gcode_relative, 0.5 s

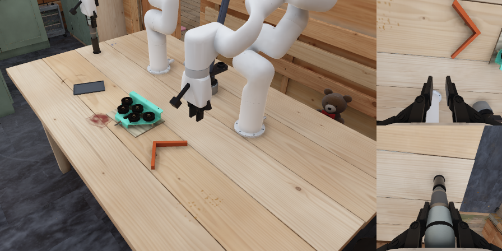R 226 -736 180, -1 -1 -100, 9 -100 0, 36. L 329 305 190, -1 0 -100, 9 -100 0, 24. Camera 890 962 810, -49 -61 -62, -78 62 0

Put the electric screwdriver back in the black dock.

T1 G91 G1 X2.3 Y2.5 Z-1.0 A0.0 B0.0 C0.0 S0.2
